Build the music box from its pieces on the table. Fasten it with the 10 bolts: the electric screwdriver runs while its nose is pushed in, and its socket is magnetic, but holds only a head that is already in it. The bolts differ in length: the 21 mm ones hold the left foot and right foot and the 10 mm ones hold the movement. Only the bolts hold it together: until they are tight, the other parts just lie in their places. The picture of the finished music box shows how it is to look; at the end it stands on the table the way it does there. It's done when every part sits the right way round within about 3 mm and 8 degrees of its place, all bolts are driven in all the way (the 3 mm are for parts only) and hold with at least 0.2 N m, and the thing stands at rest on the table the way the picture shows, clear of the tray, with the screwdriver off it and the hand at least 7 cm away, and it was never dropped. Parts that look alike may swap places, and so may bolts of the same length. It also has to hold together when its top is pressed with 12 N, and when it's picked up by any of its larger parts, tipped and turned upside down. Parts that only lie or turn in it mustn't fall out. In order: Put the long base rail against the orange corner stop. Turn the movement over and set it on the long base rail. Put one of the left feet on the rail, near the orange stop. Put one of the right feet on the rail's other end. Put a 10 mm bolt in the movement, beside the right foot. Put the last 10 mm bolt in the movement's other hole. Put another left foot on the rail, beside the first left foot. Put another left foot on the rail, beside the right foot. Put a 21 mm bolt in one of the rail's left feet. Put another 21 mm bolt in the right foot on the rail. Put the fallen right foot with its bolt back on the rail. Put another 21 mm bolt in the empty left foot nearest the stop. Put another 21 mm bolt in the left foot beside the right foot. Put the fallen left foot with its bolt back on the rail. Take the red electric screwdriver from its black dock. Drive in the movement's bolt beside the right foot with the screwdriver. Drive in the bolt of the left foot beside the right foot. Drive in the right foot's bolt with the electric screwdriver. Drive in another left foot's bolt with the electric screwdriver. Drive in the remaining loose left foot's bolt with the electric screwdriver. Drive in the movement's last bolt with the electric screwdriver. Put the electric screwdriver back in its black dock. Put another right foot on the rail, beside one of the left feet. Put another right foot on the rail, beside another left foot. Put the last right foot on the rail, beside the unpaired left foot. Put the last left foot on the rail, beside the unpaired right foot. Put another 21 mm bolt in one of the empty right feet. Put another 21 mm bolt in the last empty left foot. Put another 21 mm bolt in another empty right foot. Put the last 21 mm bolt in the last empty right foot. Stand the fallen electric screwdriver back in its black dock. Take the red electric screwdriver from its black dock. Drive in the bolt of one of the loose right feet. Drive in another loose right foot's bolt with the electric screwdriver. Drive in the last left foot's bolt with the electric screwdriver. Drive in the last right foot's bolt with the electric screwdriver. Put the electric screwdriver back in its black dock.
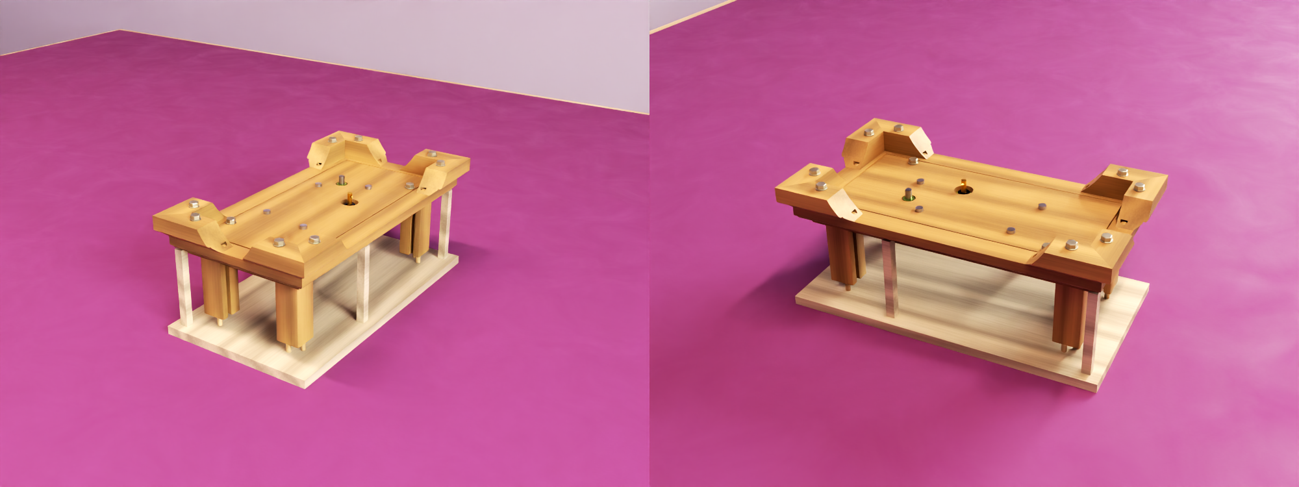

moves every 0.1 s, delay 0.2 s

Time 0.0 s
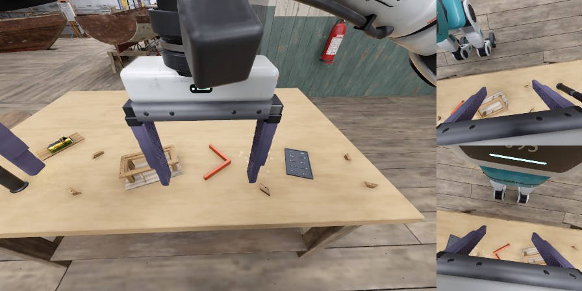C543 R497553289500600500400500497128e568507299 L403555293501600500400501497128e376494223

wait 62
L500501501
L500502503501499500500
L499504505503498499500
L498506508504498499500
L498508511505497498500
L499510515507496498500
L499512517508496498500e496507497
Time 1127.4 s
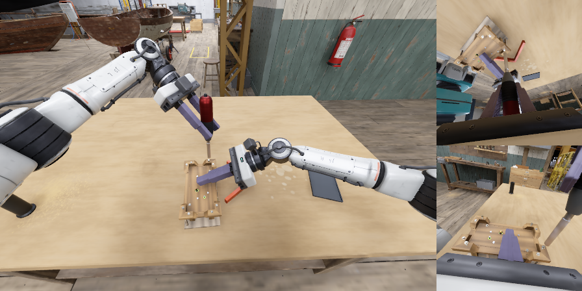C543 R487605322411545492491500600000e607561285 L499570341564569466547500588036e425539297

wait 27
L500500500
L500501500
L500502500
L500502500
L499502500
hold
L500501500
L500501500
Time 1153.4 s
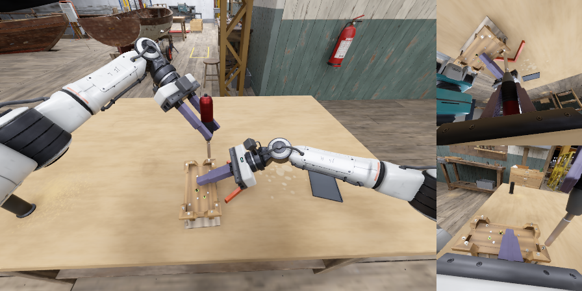C543 R487605322411545492491500600000e607561285 L499570341564569466548500588036e425539297

hold
hold
hold
hold
hold
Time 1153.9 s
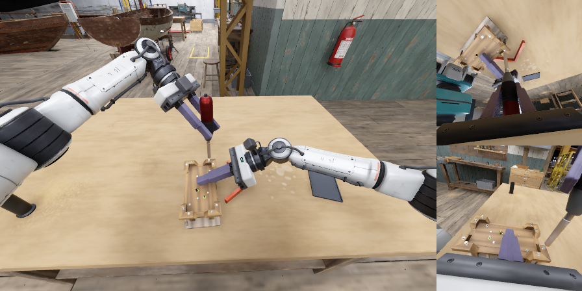C543 R487605322411545492491500600000e607561285 L499570341564569466547500588036e425539297

hold
hold
hold
hold
hold
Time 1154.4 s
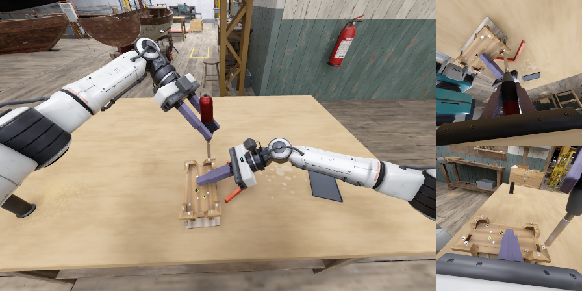C543 R487605322411545492491500600000e607561285 L499570341564569466547500588036e425539297

hold
hold
hold
hold
hold
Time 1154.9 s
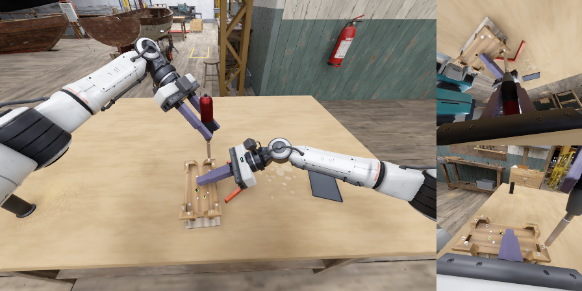C543 R487605322411545492491500600000e607561285 L499570341564569466547500588036e425539297

hold
hold
hold
hold
hold
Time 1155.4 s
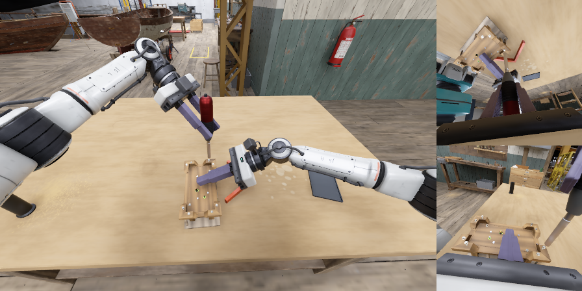C543 R487605322411545492491500600000e607561285 L499570341564569466547500588036e425539297

hold
hold
hold
hold
hold
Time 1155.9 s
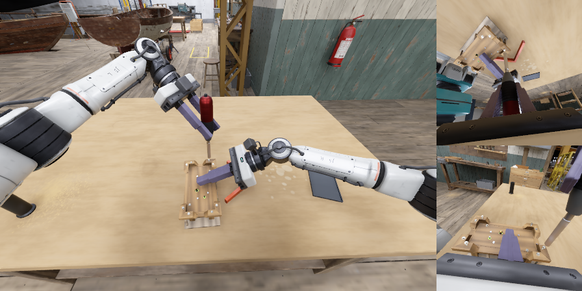C543 R487605322411545492491500600000e607561285 L499570341564569466547500588036e425539297

hold
hold
hold
hold
hold
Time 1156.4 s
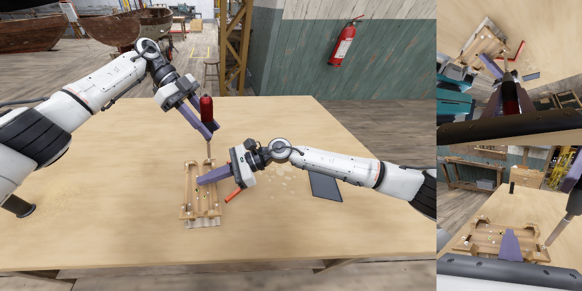C543 R487605322411545492491500600000e607561285 L499570341564569466547500588036e425539297

hold
hold
L500500500
L500501500
L499502501
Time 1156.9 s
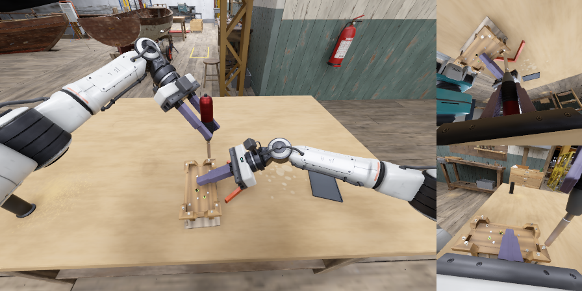C543 R487605322411545492491500600000e607561285 L499570341564569466548500588036e425539297

L499502501
L500502500
L500502500
hold
L500501501
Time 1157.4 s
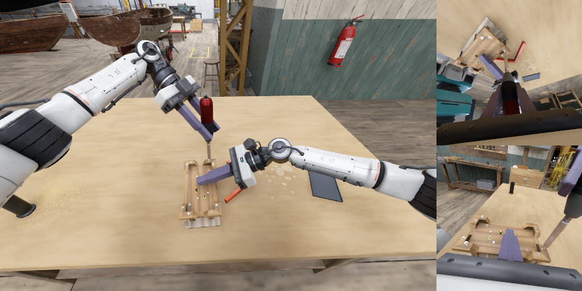C543 R487605322411545492491500600000e607561285 L499571341564569466548500588036e425539297

L500502501
L500502500
L500501500
L499501500
L499502500
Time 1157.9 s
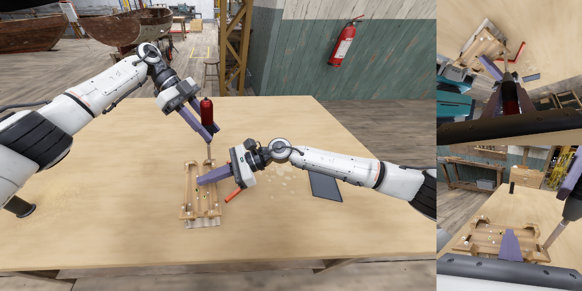C543 R487605322411545492491500600000e607561285 L499572341564569466547500588036e425540297

L500502500
hold
hold
hold
hold
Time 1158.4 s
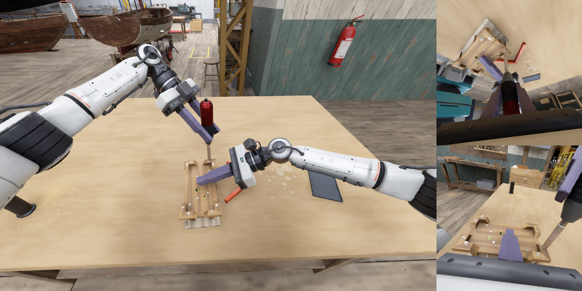C543 R487605322411545492491500600000e607561286 L499573341564569466547500588036e425540297

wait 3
L500501502500495500500
L500501503500488500500
L500501504500483500500
L500501504500482500500
L500501504500482500500
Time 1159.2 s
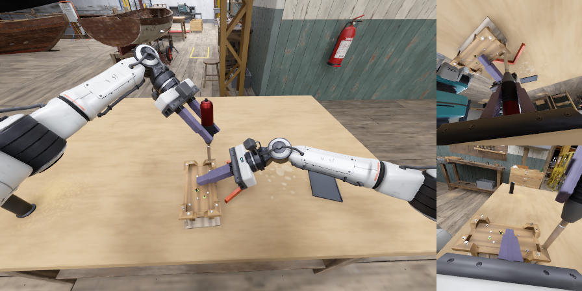C543 R487605322411545492491500600000e607561285 L499573341567569474537500593036e417543294

L500501504500482500500
L500501503500487499500
hold
L500501500499504500500
L500501498499512500500
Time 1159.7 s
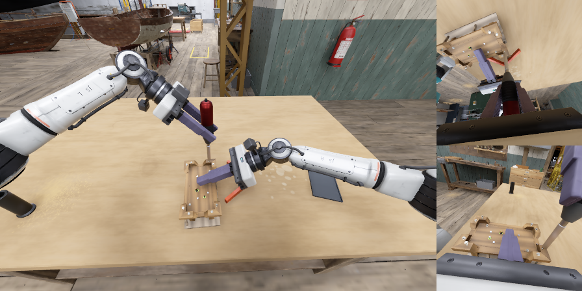C543 R487605322411545492491500600000e607561286 L499573343572569495508499600036e406545289

L500501497500517500500
L500501497500518500500
L500501497500518500500
L500501498501518500500
L500501498501514500500
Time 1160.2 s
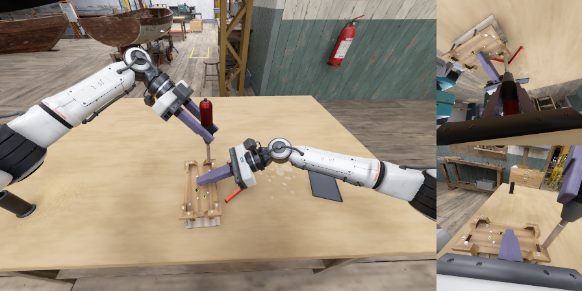C543 R487605322411545492491500600000e607561286 L499573342568569476533500594036e418542295

L500501499
hold
hold
hold
hold
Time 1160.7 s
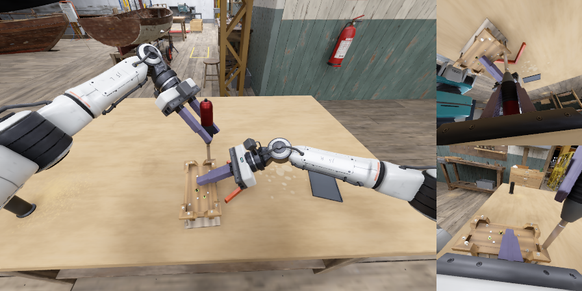C543 R487605322411545492491500600000e607561286 L499573341564569466548500588036e425540297

L500500501
L500499501
L500497501
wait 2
L500500500
L500502501
hold
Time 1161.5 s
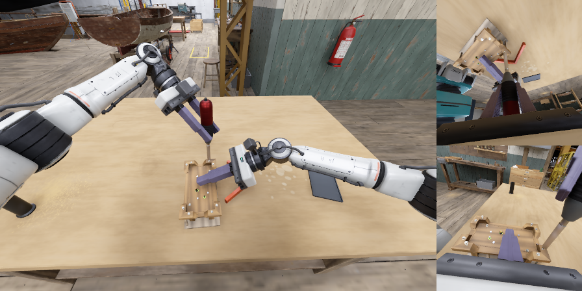C543 R487605322411545492491500600000e607561285 L499572341564569466548500588036e425540297

hold
hold
hold
hold
hold
hold
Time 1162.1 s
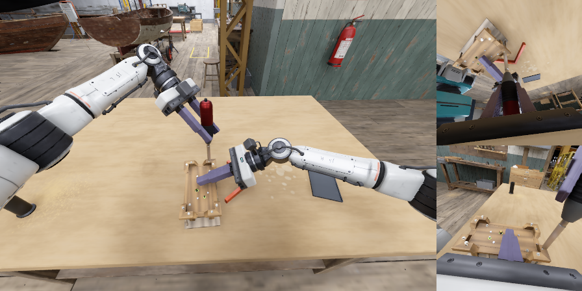C543 R487605322411545492491500600000e607561286 L499573341564569466548500588036e425540297

L500501501500495500500
L501501503500487500500
L500501503500482500500
L500501503500482499500
L500501504500482500500
L500501504499482500500
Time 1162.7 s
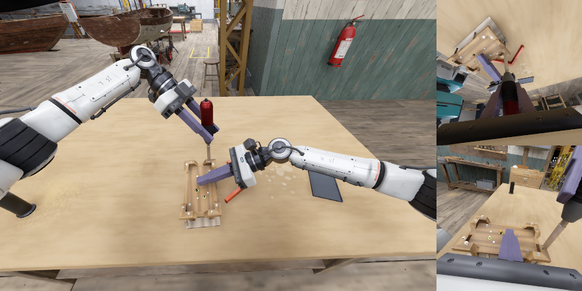C543 R487605322411545492491500600000e607561286 L499573342569569480529499596036e413543292

L500501502499488500500
hold
L500501500500505500500
L500501499500513500500
L500501498500517500500
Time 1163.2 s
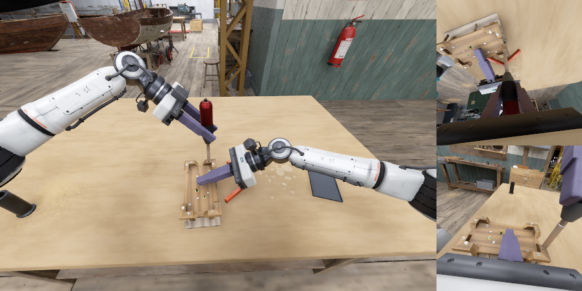C543 R487605322411545492491500600000e607561286 L499573343572569494509500600036e407544289

L500501498500518500500
L499501498501518500500
L499501498501518500500
L500501498500512500500
L500501500500505501500
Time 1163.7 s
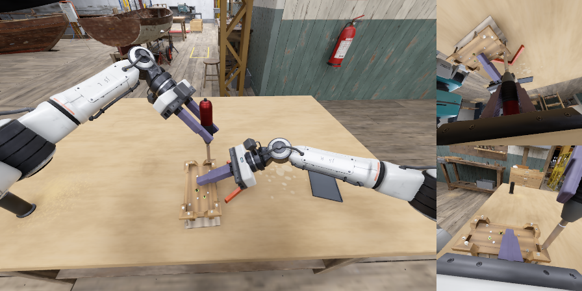C543 R487605322411545492491500600000e607561286 L499573341566569471541500591036e422541296

hold
hold
hold
hold
L500500500
L500498500
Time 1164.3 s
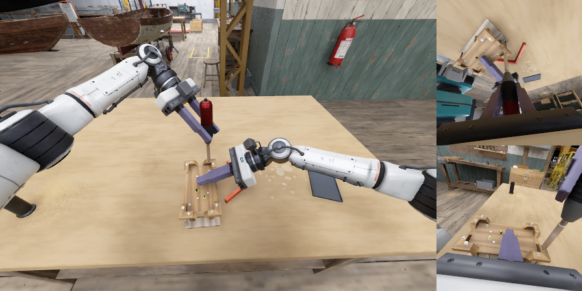C543 R487605322411545492491500600000e607561286 L498573341563569465548500588036e426540297

L500497501
hold
hold
L500500500
L500502500
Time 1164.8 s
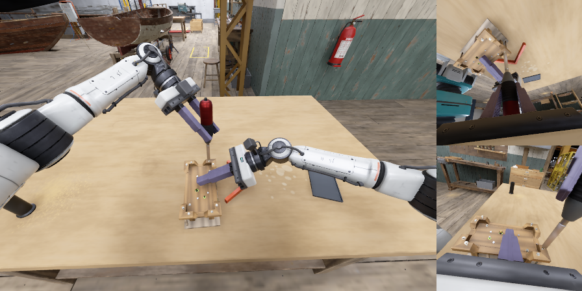C543 R487605322411545492491500600000e607561285 L498572341563569465548500588036e426539297

hold
hold
hold
hold
hold
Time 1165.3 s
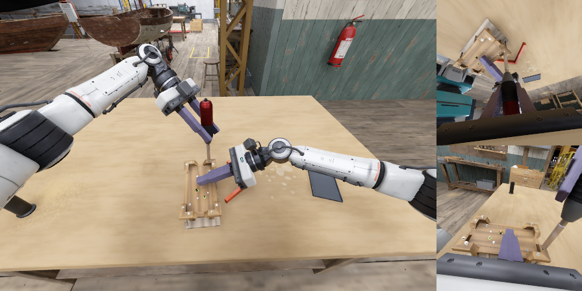C543 R487605322411545492491500600000e607561285 L499573341563569465548500588036e425540297

hold
L500501500500499500500
L500501502501492500500
L500501503500485500500
L500501503500482499500
L500501503500482499500
L500501504500482500500
L500501504499483500500
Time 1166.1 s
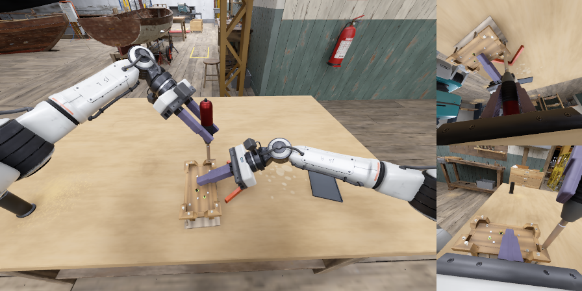C543 R487605322411545492491500600000e607561286 L499573342570569481527499596036e412543292

L500501502499490500500
L500501500500498500500
L500501499500507500500
L499501498500515500500
L499501498499518500500
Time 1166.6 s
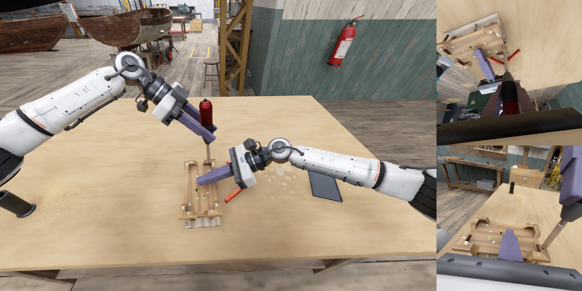C543 R487605322411545492491500600000e607561286 L499573343572569494510499600036e407544289

L500501498500518501500
L500501497500518501500
L499501498500517500500
L500501499500511500500
hold
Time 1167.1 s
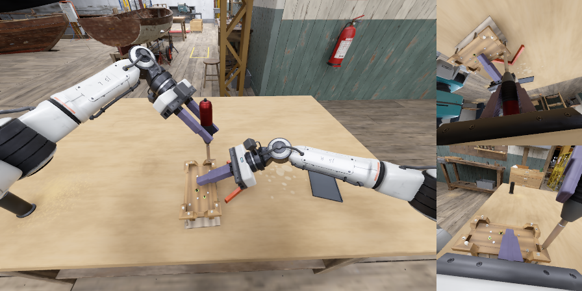C543 R487605322411545492491500600000e607561286 L498573341566569469542500591036e423540296

L500501500
hold
hold
hold
hold
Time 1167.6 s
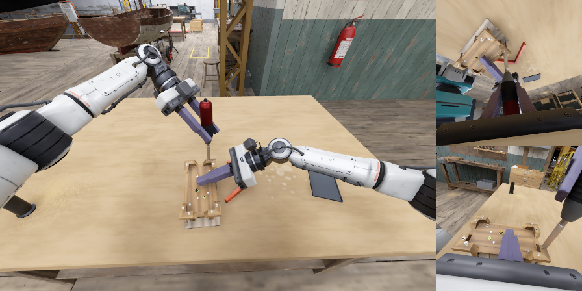C543 R487605322411545492491500600000e607561286 L498573341564569466548500588036e425540297

L500500501
L500499501
L500497500
L501495500
L501492500
L501492500
L501494500
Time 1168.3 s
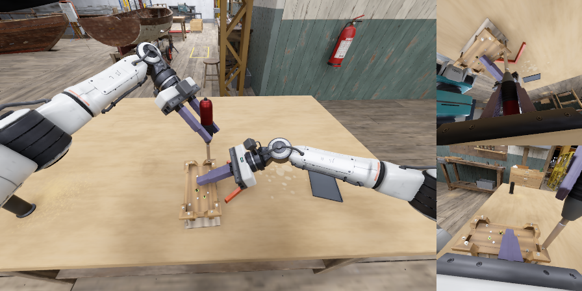C543 R487605322411545492491500600000e607561285 L499571341563569465548500588036e425539297

L501496501
L500497501
hold
hold
hold
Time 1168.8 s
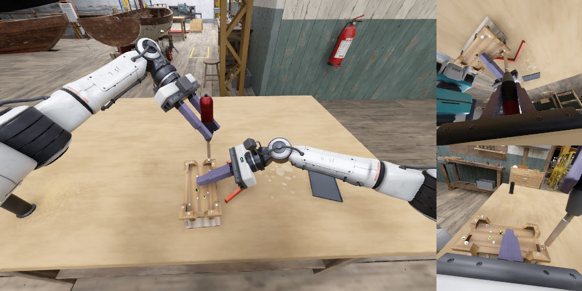C543 R487605322411545492491500600000e607561285 L499570341564569465548500588036e425538297

hold
hold
hold
hold
hold
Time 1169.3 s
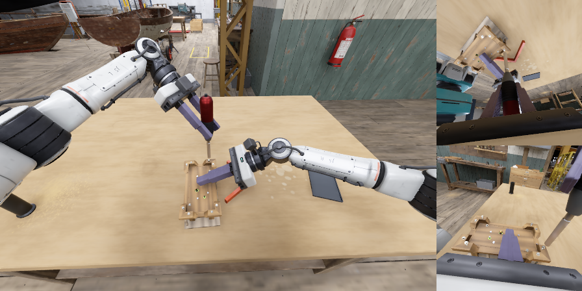C543 R487605322411545492491500600000e607561285 L499570341564569466548500588036e425538297

hold
hold
hold
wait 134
L500500500500498500500
L500500501500495500500
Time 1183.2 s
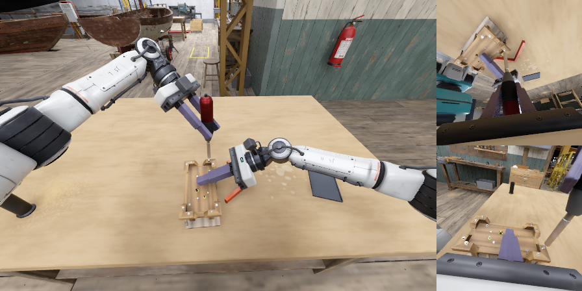C543 R487605322411545492491500600000e607561285 L499570341564569466548500588036e425538297

L499499502500491500500
L499499502500488500500
L500500502500485500500
L500500503500484499500
L500500503500484499500
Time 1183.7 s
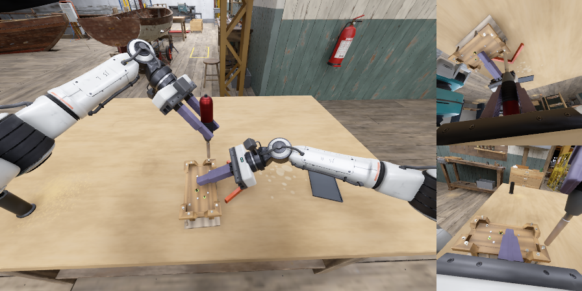C543 R487605322411545492491500600000e607561285 L499570341568570479530500595036e415541293

L499500503499484500500
L499500503499484500500
L499499503500484500500
L499499503500485499500
L499499502500487499500
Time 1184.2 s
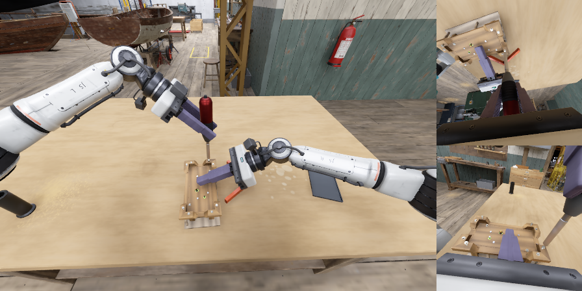C543 R487605322411545492491500600000e607561285 L499570343572569501499500600036e403542287

L499500502500491500500
L500499501500494500500
hold
hold
hold
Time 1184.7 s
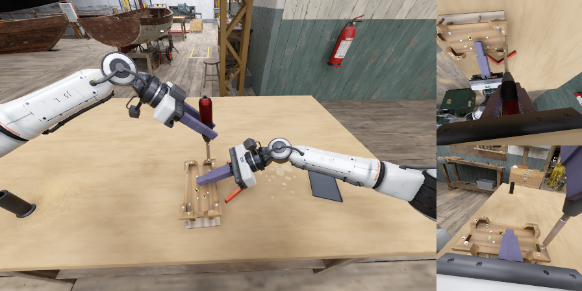C543 R487605322411545492491500600000e607561285 L499570344571569512483500599036e399542284

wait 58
L499500501
L500501501
L500501501
L500501501
L500501501
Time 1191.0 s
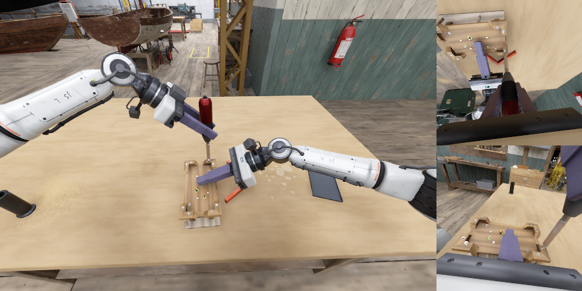C543 R487605322411545492491500600000e607561285 L499571344571569512484500599036e399542284

L500502500
L500502500
L499502500
L499502500
hold
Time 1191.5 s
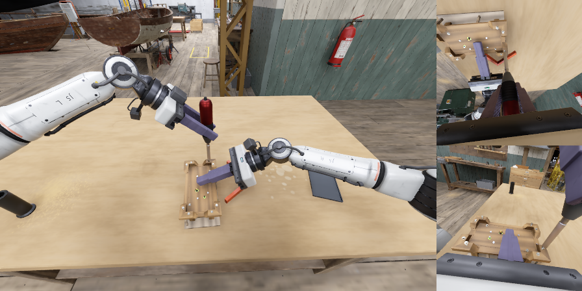C543 R487605322411545492491500600000e607561285 L499572344571569512484500599036e399543284

L500501500
L500502501
hold
hold
L500500500
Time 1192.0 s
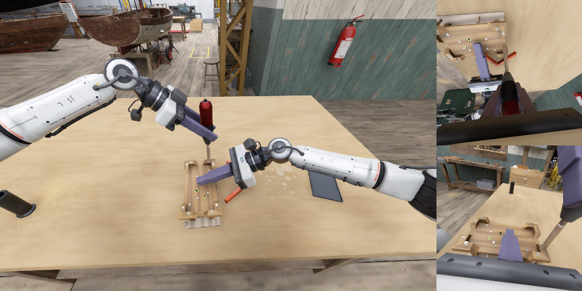C543 R487605322411545492491500600000e607561285 L499573344571569512484500599036e399543284

hold
hold
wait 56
L500501500
L500503500
L500506500
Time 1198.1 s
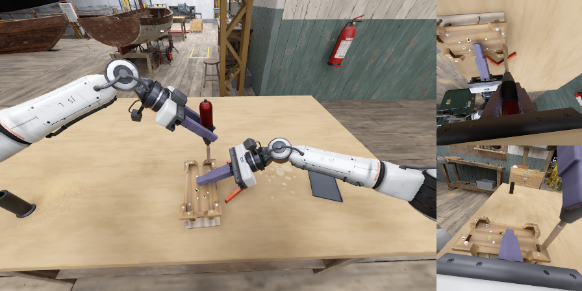C543 R487605322411545492491500600000e607561285 L499573344571569512484500599036e399543284

L500508500
L500507500
hold
L500506501
L500507501
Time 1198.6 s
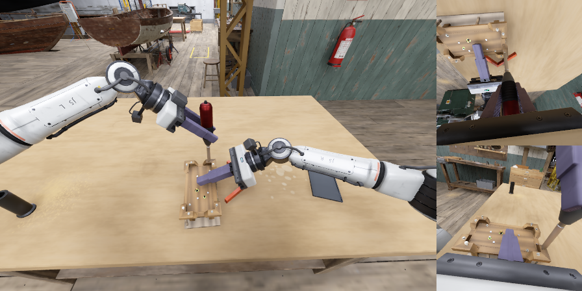C543 R487605322411545492491500600000e607561286 L499574344571569512484499599036e399544284

hold
hold
hold
hold
hold
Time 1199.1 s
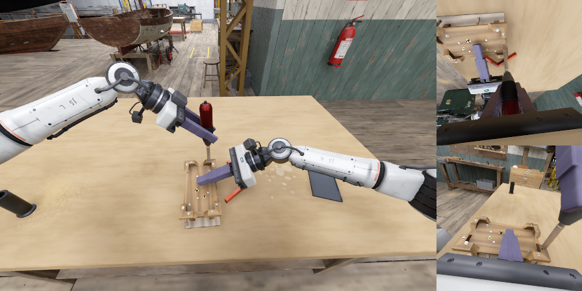C543 R487605322411545492491500600000e607561286 L499575344572569512484500599036e399544284

hold
hold
Le501507500
L500506500
L500507500
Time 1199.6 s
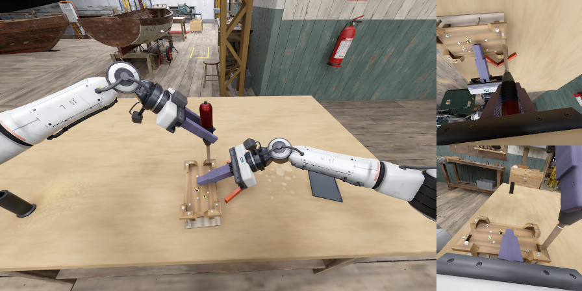C543 R487605322411545492491500600000e607562286 L499575344572569512484500599036e399545284

L500507501
L500508501
hold
hold
L500508500
